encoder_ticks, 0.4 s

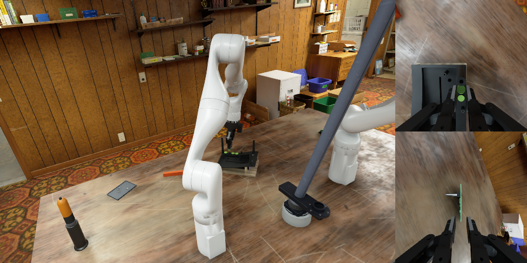R joints -133 71 -67 118 25 28 137, 279 -662 81, 75 15 -64, 65 -37 67, 20. L joints 50 42 9 87 1 51 92, 460 -19 95, 9 8 -99, 69 -72 0, 15. Camera -446 567 708, 82 -37 -44, -45 -89 -9
539,2861,1290,3394,2335,2365,3604,20,2622,2529,2150,3034,2063,2628,3092,15

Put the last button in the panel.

537,2877,1295,3388,2344,2356,3614,20,2622,2530,2150,3035,2063,2627,3092,0
